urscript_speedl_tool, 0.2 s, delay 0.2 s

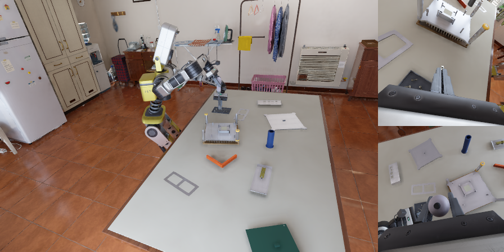R 166 562 1457, 53 82 -20, -36 0 -93, 35. L 175 813 1588, -14 67 -73, -99 -16 5, 2. Base. Camera 873, -5 52 85, 100 9 0

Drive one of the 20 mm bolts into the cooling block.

speedl(in_tool([-0.038, -0.016, 0.053, 0.04, 0.01, -0.02]), a=5) # right
rq_move(221) # right
speedl(in_tool([0.078, -0.006, 0.067, -0.08, 1.24, 0.36]), a=5) # left
rq_move(246) # left
set_base([0.000, 0.000, 0.00])
